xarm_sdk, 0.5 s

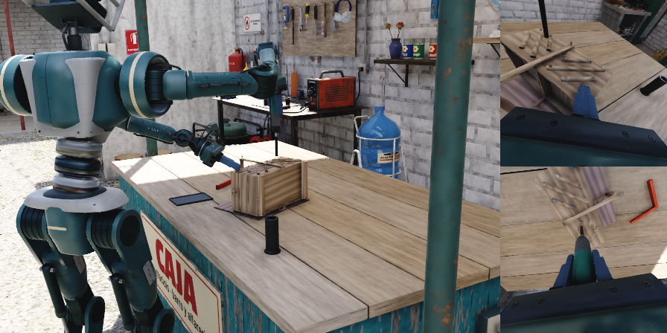R 544 -421 348, 13 -10 -99, 58 82 0, 32. L 421 -312 169, 12 -88 -47, -99 -13 -1, 0. Base. Camera -1197 -972 599, 91 34 -24, 35 -94 -3
right.set_servo_cartesian([544.1, -420.5, 347.6, -179.9, 9.4, 144.6])
right.set_gripper_position(247)
left.set_servo_cartesian([421.4, -312.1, 168.5, -179.3, -62.1, -82.9])
left.set_gripper_position(0)
base.move(0.0, 0.0, 0.0)

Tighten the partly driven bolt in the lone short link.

right.set_servo_cartesian([542.4, -418.7, 342.9, -180.0, 9.4, 144.6])
right.set_gripper_position(0)
left.set_servo_cartesian([421.3, -312.0, 167.6, -179.3, -61.9, -83.0])
base.move(0.2, 0.1, 0.0)
